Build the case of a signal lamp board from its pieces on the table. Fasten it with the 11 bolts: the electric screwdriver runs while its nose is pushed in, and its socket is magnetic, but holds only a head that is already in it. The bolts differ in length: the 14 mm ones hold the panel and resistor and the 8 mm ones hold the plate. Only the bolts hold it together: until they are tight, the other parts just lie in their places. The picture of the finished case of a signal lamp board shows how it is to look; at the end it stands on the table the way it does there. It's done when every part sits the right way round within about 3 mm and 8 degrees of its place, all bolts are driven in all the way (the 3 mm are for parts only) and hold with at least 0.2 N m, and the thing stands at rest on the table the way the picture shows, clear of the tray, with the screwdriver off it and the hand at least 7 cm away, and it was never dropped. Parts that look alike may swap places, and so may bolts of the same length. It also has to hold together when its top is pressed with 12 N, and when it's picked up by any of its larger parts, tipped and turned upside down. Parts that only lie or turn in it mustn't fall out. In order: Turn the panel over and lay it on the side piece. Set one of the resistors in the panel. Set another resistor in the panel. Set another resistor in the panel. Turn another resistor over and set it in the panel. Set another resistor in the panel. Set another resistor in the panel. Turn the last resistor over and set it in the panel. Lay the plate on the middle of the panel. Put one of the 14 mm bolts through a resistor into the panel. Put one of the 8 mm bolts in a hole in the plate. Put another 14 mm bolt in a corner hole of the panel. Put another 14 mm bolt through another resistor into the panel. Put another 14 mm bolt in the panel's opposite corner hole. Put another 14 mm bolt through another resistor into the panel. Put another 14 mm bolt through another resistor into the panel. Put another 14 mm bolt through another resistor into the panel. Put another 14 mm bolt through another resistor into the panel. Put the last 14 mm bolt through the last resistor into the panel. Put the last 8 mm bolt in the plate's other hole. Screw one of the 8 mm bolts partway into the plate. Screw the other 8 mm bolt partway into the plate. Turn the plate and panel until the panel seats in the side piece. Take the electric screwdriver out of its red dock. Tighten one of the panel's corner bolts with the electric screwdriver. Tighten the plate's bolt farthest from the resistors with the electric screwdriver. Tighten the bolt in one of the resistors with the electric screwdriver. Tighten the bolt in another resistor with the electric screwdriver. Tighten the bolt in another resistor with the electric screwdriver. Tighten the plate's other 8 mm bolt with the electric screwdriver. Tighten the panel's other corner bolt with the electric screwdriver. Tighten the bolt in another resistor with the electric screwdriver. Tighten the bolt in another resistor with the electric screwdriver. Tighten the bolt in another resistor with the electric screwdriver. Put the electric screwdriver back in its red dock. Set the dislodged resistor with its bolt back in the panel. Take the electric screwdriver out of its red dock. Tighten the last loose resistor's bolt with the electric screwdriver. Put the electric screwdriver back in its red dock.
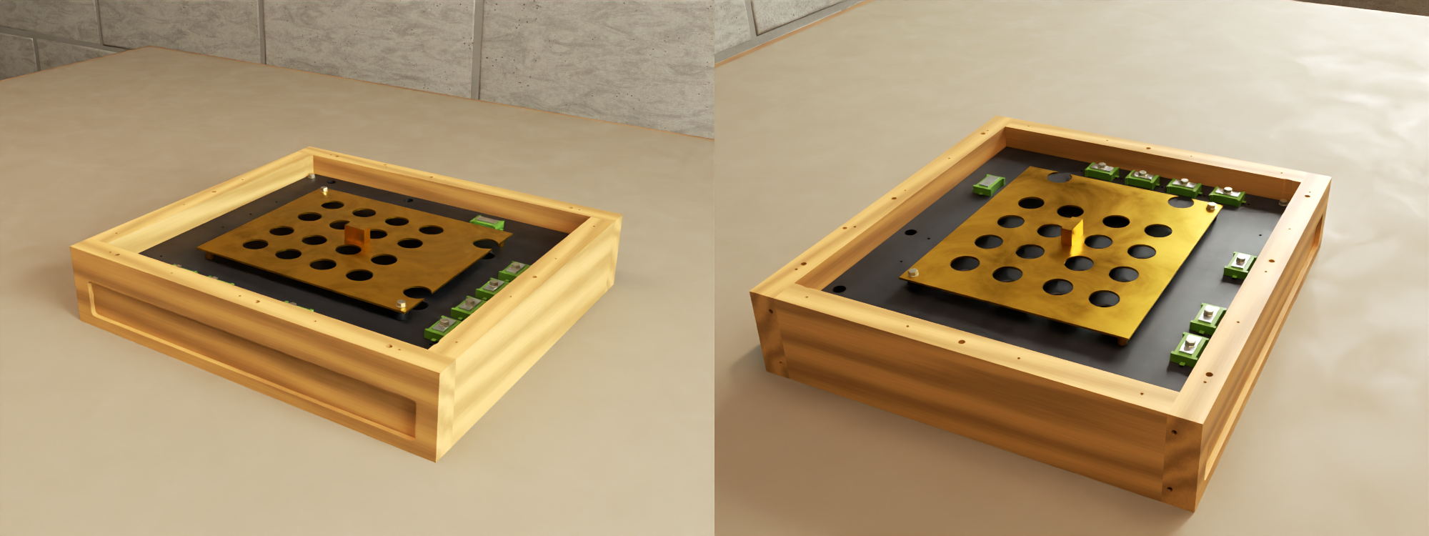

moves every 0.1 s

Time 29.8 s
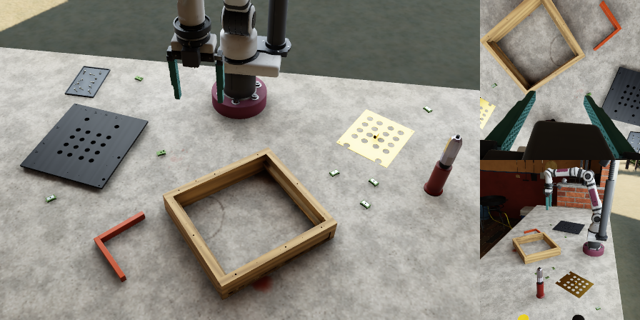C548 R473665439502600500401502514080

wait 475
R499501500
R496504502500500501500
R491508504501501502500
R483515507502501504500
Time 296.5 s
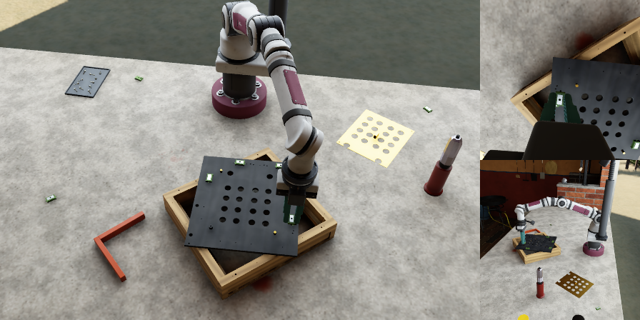C548 R523717398500600503401499510012

R508518497
R503517500
R500512500499500500500
R500505500
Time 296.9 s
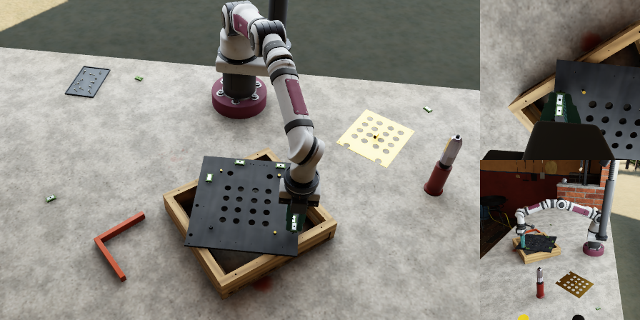C548 R525724398500600501401500510012

hold
hold
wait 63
R499502499
R499504498
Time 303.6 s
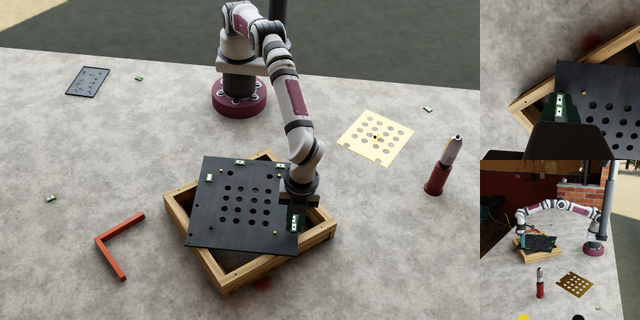C548 R525724397500600502401500510012

R499504498
R499504498
R499504499
R499503500
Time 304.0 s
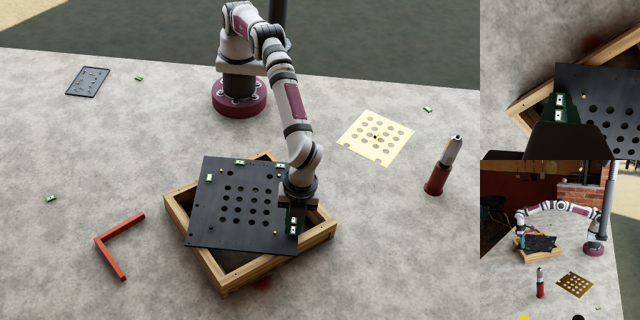C548 R525726397500600501401500510012

R500503500
R500503500
R500503499
R500503499
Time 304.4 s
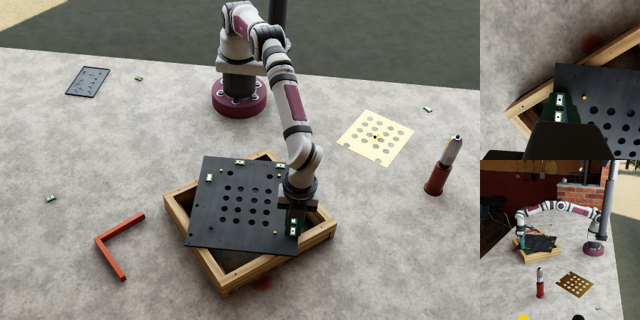C548 R525727397500600501401500510012

R500503500
R500503500
hold
R500500500
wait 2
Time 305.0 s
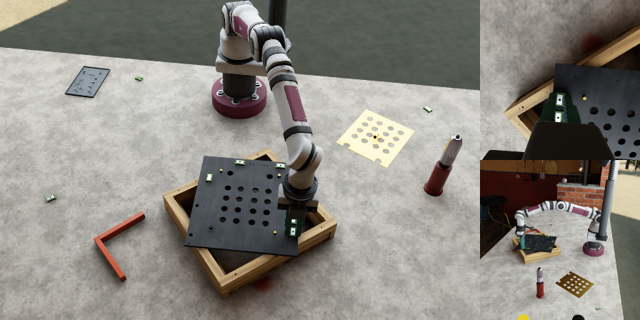C548 R525727397500600501401500510012

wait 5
R499500500
R499500500500500500514
R500500500500500500508
hold
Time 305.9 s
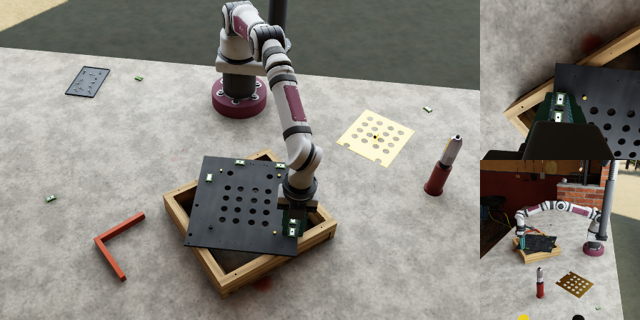C548 R524727397500600501401500510020

hold
R500499500
R500495500
R499492500
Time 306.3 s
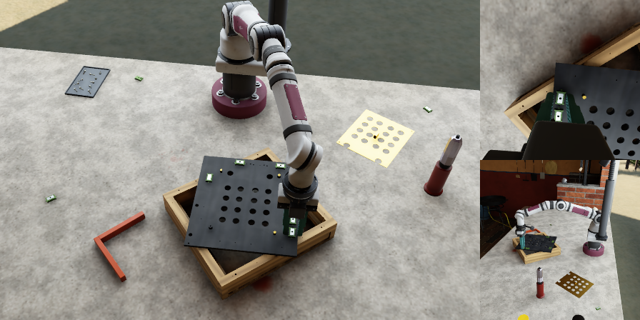C548 R524726397500600501401500510020

R499491500
R500493500
R500496500
hold
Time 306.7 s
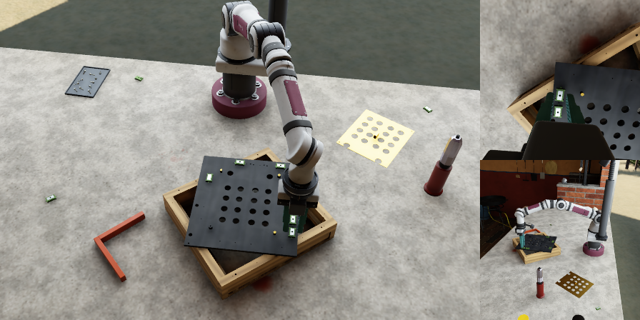C548 R524723397500600501401500510020

hold
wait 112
R500497500
R500490500
R497483499
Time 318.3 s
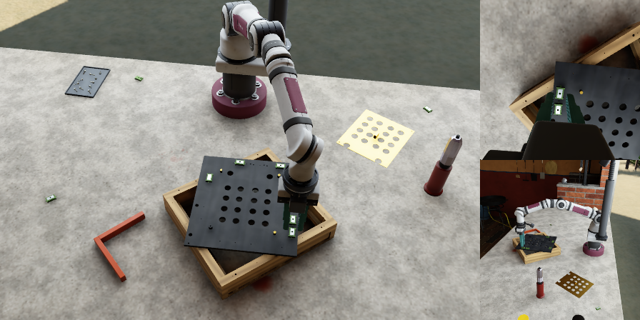C548 R524721397500600501401500510020

R492478498500501500500
R482481498500503500500
R468491496500506500500
R457500495500507500500
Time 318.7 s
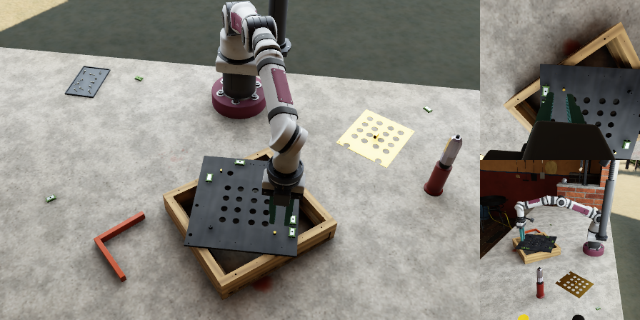C548 R516714395501600501401500515020

R452506495500508501500
R450507496500509501500
R449506498500509501500
R449506501500508501504
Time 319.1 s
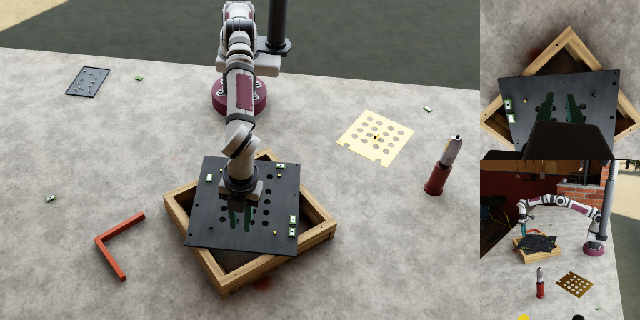C548 R495717393501600501404500527020

R449506502499508501500
R448506502499508501500
R447508504499509501500
R447508505499509501500
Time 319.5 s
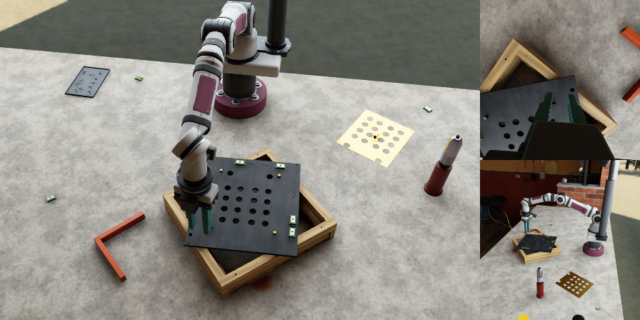C548 R470720394500600500409500540024

R448507506498509501500
R449506507498508502500
R447505509498508502500
R446505511498509502503
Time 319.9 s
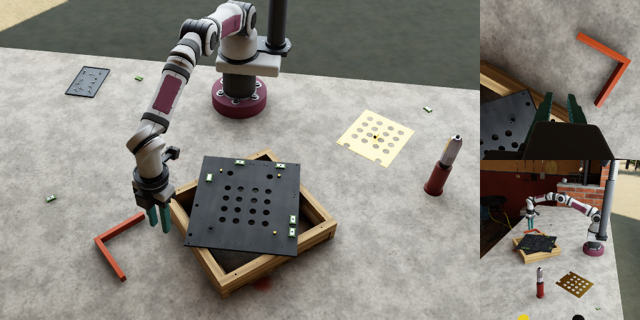C548 R448723398499600497414501551024

R447506513498509502500
R448506515498509502500
R449505517498509502495
R450505519498509502496
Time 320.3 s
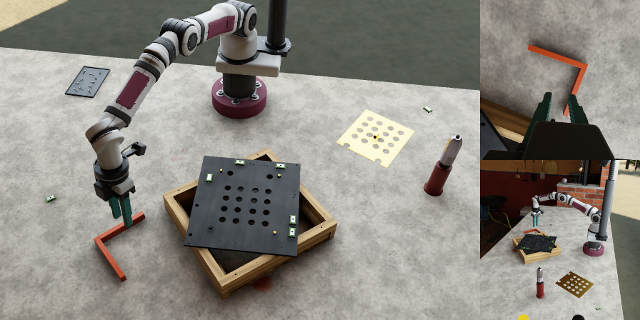C548 R426725404497600494422501563027

R449505520498508502500
R450506521498508502500
R451506522498509503500
R451505524498509503500
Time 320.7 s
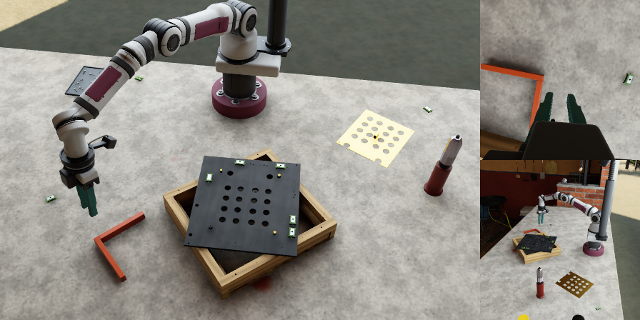C548 R404728413493599492431501572023

R452505525498508503500
R454506526498508504500
R454506527497508504500
R455507528497508504504
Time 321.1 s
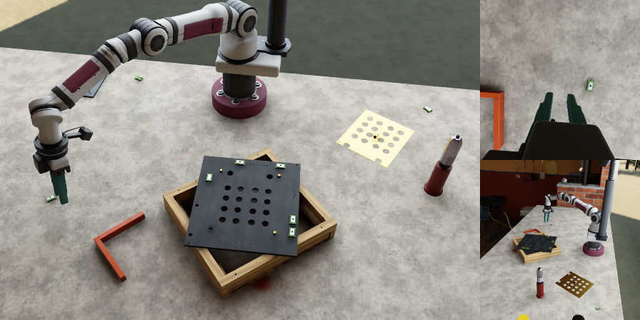C548 R386730423489599489438502579023

R459509528498508504500
R470513522499506503500
R484517511
R494520504500501501497
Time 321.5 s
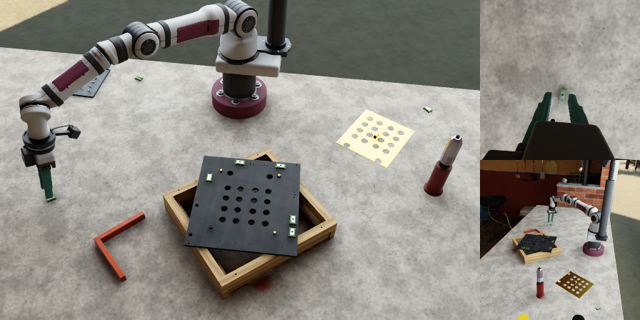C548 R373737432485598488445502584027

R498517500
R500512499
hold
R500502500
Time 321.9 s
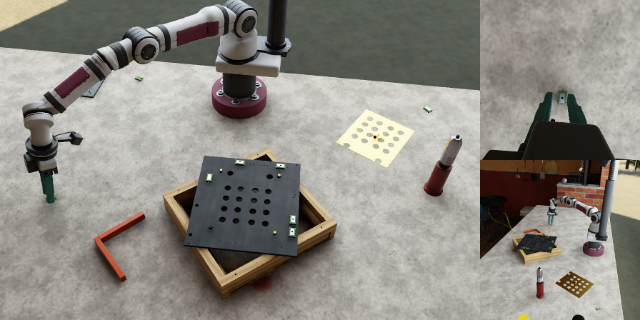C548 R373741432484598488445501584024

hold
hold
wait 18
R500502501500500500503
R500503503
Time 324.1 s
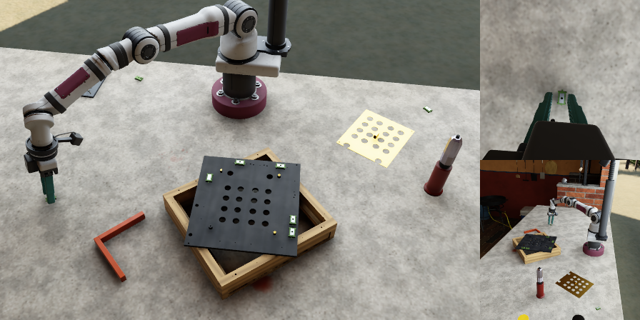C548 R373741432484598488445501584025

R500504503500499500497
R500504502
R500504501
R500503501
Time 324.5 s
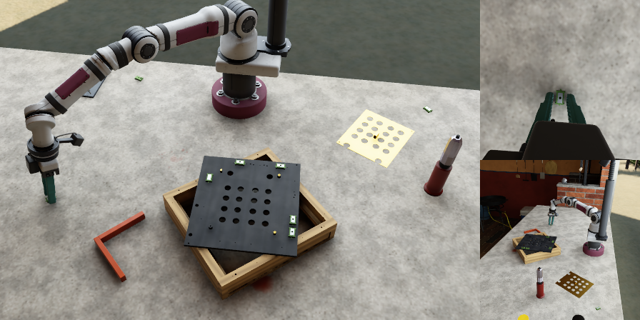C548 R373743433484598488445501583022

R500503500
R500503500
R500503500
R500503500
R500503500
R500500500
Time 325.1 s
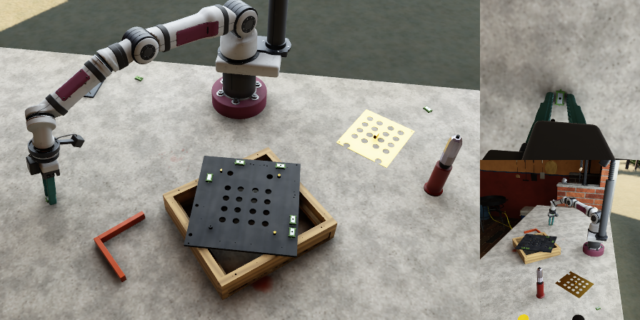C548 R373744433484598488445501583022

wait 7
R500499500
R500498500499500500478
hold
R500500500500500500500
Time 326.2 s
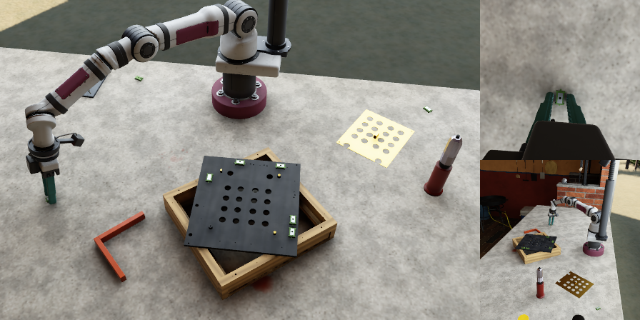C548 R373743433484598487445502583018

hold
hold
hold
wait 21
R500499500
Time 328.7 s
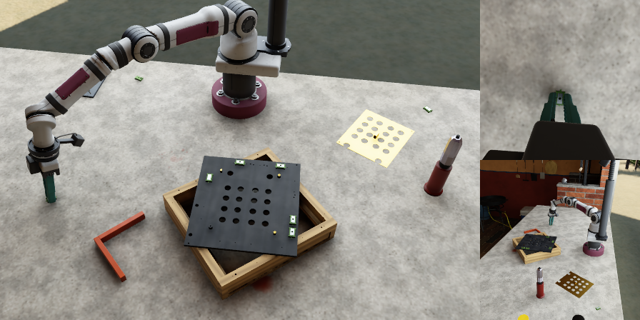C548 R373743433484598488445502583012

R500494501
R501488500
R503478499499501499500
R506472497498502497500
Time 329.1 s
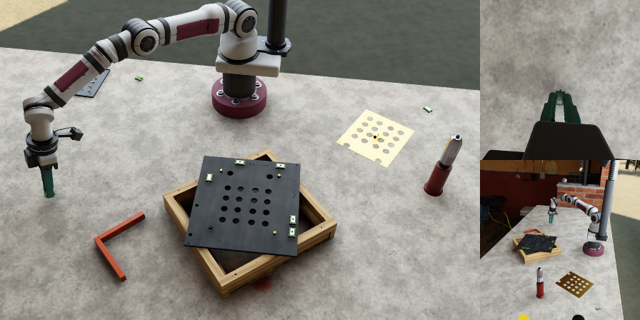C548 R374737433485598487446503584012

R514471493495506492500
R522472488492510487500
R528473484489512483500
R532473482487513480500
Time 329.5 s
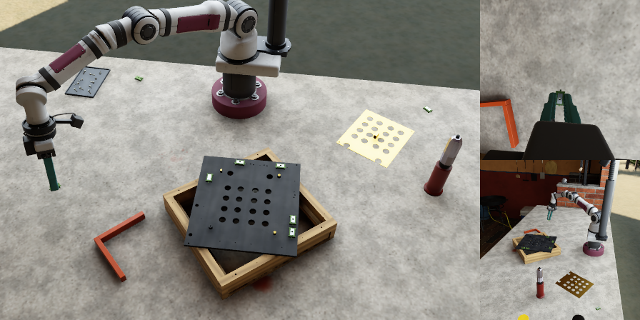C548 R383724427501597476461523589012

R534473481487513478500
R535473481488512477500
R536472481488511476500
R536471482488511475500
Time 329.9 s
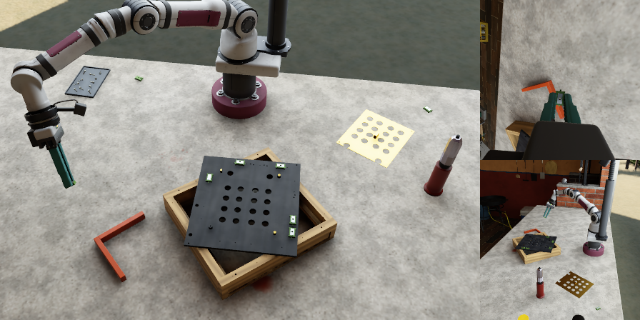C548 R398712420525587458489546588012

R535471484489510474500
R535471485489510473500
R535470484490509472500
R534469484490507472500
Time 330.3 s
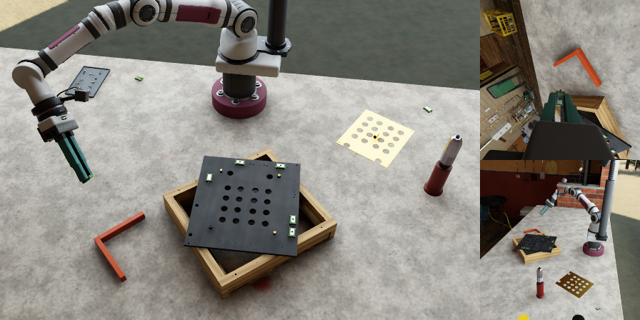C548 R412700413547566441521556580012

R531472485491506473500
R527475487493505475500
R520481491495503481500
R512488495496502488500
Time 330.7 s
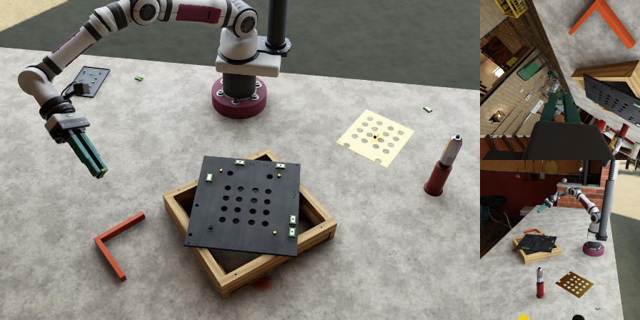C548 R422690409560543433543553573012

R506494498
hold
hold
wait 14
R501500499
